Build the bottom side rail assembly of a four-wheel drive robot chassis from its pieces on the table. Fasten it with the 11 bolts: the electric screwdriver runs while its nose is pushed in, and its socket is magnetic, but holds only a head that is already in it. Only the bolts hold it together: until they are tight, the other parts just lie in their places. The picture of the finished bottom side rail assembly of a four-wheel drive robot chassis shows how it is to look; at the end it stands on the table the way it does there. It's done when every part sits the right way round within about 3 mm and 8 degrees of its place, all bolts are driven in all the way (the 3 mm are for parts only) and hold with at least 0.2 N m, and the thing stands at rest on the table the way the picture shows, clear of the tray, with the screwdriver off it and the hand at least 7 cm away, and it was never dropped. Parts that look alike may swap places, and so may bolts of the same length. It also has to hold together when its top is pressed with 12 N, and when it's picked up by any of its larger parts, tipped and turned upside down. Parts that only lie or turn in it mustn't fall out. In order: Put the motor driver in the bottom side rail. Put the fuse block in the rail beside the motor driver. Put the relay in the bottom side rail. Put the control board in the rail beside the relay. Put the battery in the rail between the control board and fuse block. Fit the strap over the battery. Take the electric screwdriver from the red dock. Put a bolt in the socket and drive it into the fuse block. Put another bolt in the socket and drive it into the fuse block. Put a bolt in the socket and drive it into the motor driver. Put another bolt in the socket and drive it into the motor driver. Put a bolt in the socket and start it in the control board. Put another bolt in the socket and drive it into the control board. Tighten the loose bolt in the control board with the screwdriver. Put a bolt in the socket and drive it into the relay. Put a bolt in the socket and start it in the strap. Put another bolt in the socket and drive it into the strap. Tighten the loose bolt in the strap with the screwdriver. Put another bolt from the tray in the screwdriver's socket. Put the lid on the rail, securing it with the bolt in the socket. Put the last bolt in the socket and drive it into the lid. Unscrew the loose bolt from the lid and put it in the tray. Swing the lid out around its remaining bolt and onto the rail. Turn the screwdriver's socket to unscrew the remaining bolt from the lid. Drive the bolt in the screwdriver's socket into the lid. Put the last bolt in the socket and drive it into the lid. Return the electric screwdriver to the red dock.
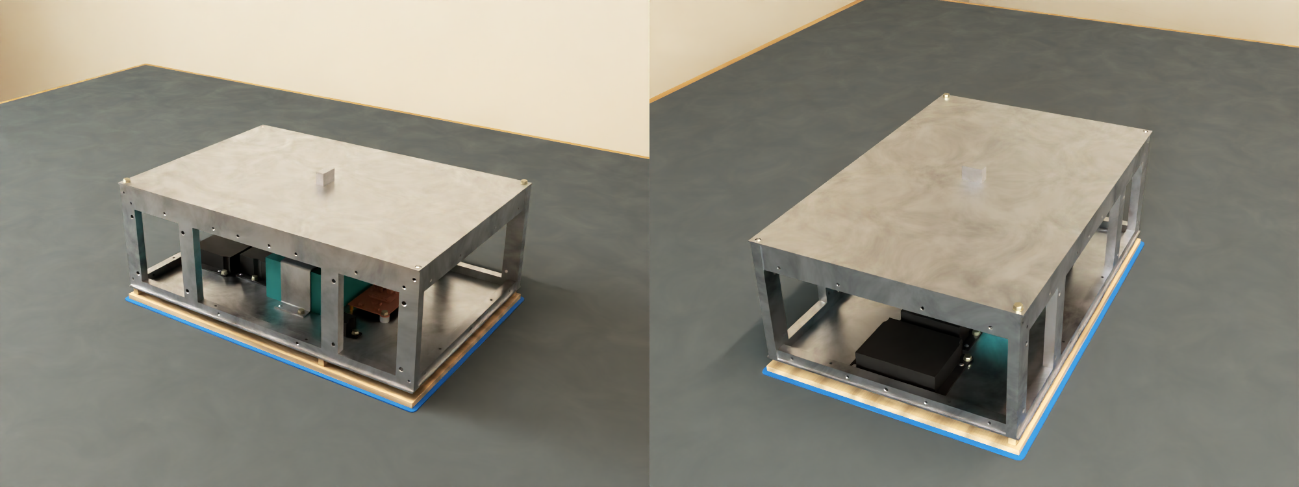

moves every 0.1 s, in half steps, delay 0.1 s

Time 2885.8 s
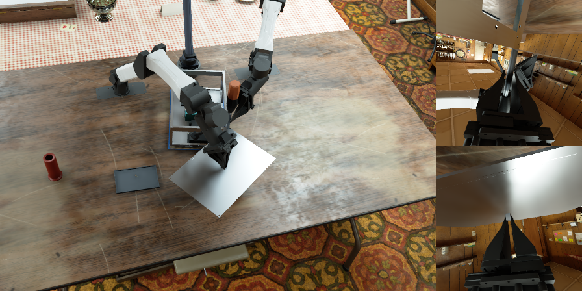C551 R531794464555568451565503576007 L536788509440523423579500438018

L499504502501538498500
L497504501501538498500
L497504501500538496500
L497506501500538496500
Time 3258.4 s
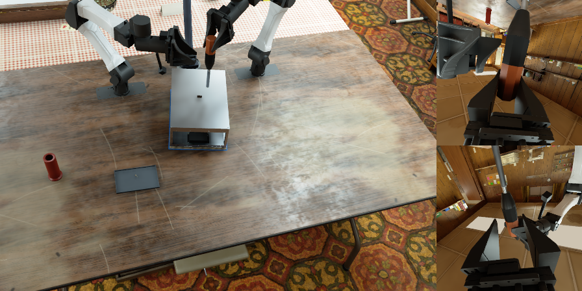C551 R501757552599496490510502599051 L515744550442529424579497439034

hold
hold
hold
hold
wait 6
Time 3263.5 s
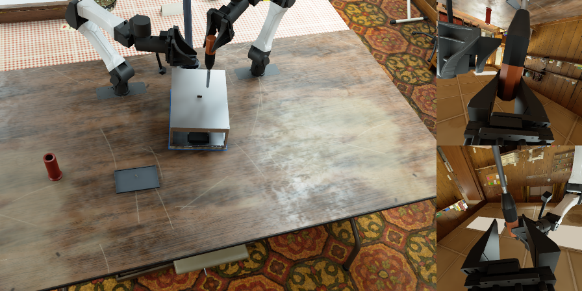C551 R501757552599496490510502599051 L515744550442529424579497439034

hold
hold
hold
hold
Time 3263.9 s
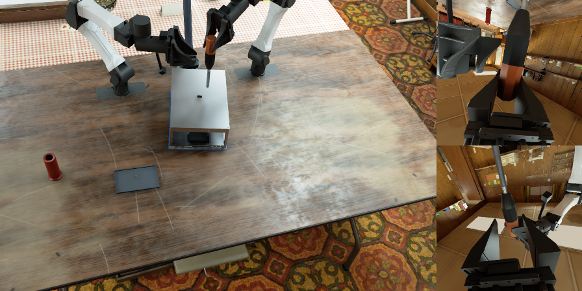C551 R501757552599496490511502599051 L515744550442529424579497439034

hold
hold
hold
hold
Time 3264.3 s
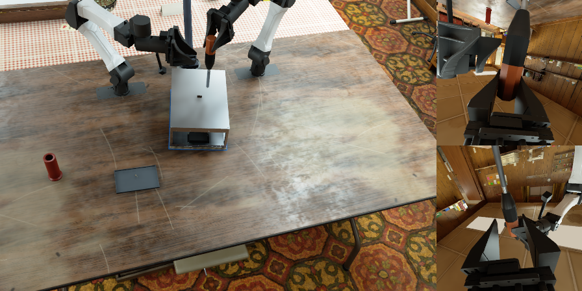C551 R501757552599496490511502599051 L515744550442529424579497439034

hold
hold
R497502501
R492504503504500502500
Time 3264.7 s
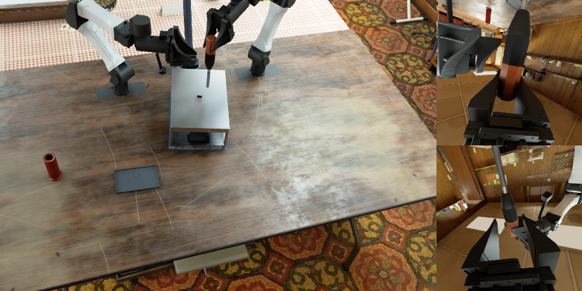C551 R501757552599496490510502599051 L515744550442529424579497439034

R485508504506500501500
R473514500513502502500
R463520497521506504500
R457524492527510509500
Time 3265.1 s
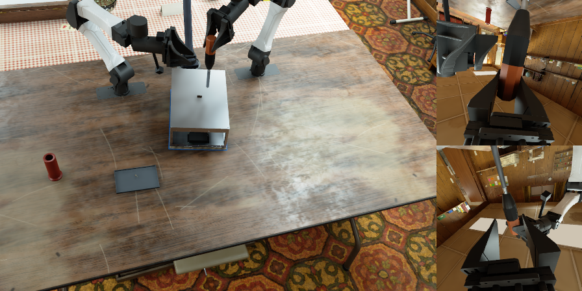C551 R497759552599497488512497599051 L515744550442529424579497439034

R455526486530512511500
R457524483533514514500
R462522478535516515500
R465518476535518515500
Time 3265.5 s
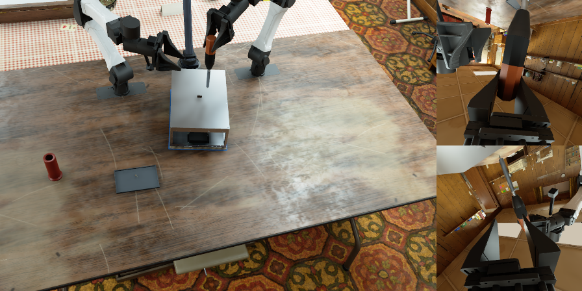C551 R490762550598505481520482596051 L515744550442529424579497439034

R467516477535518515500
R468512479535518515500
R468510479535516515500
R469510482536516514500
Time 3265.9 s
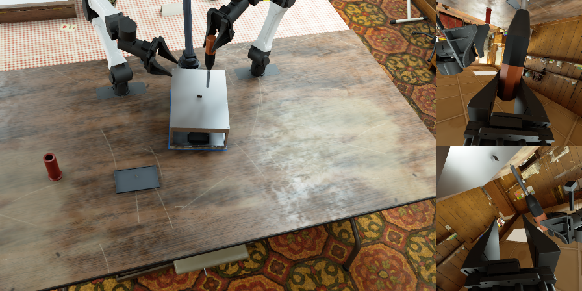C551 R483766545593523471536462585051 L515744550442529424579497439034

R469508482537518512500
R471510483538518510500
R472510484538518510500
R473510486537518507500
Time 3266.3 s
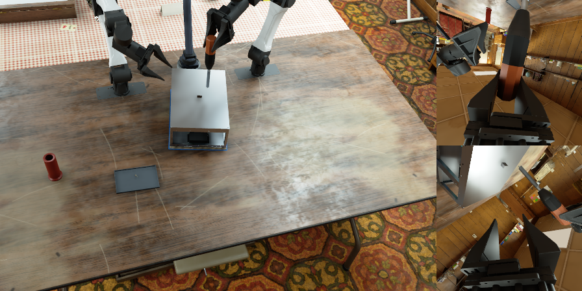C551 R477768541587537468549446568051 L515744550442529424579497439034

R475510487537516507497
R478510487538516505496
R480510486538518505508
R479510487538518504500
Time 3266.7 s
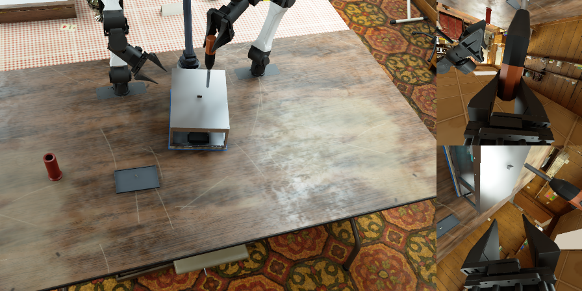C551 R473769538582548468557435550051 L515744550442529424579497439034

R478508487538518504500
R478508487537518503497
R480510486538518501500
R480512486538518501497
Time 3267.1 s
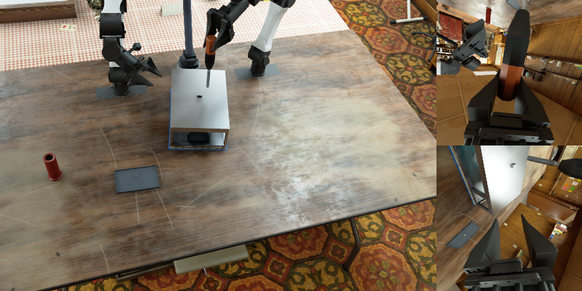C551 R468771535577558472564426523046 L515744550442529424579497439034

R480512486538518499500
R479512483537518498497
R479514483537518498500
R482514482537518498497
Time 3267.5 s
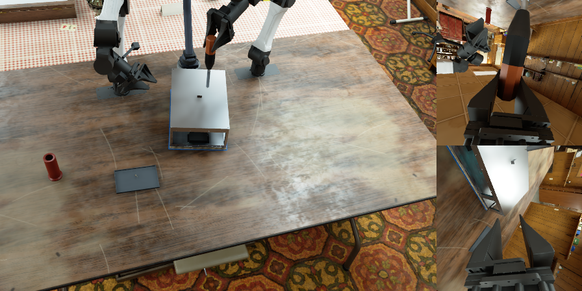C551 R465774531574563478564423496040 L515744550442529424579497439034

R484514483538518497500
R484516483538518497497
R483518485538520497500
R484520483538520497497
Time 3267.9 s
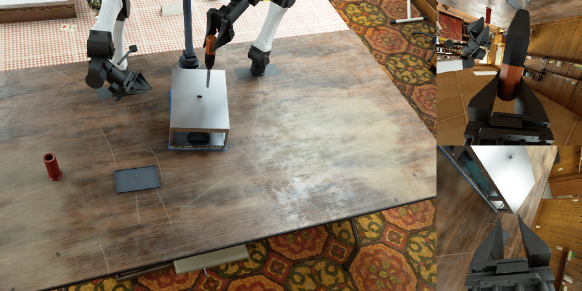C551 R462776528573566485561426474034 L515744550442529424579497439034

R485522481538518497500 L494464490
R485526481536518496497 L488464485488498514500
R484530483537518494500 L478462478488498519500
R484534483537520494497 L460460464487496525500
